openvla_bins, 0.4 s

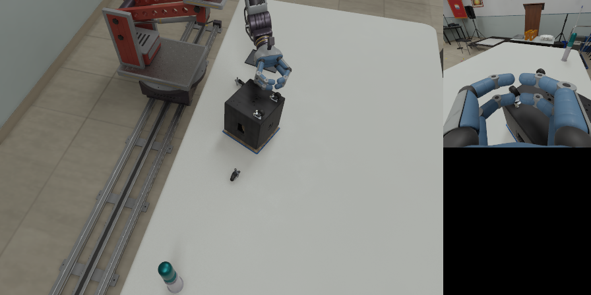R 177 -199 1054, 18 94 -29, -98 16 -10, 5, tips 18 -11 131, 18 11 131, -18 11 131, -18 -11 130. Base. Camera 1001, 0 -54 -84

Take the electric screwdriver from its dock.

128 116 109 128 128 128 11 128 128 128 128 128 128 128 128 128 128 128 128 128 128 128
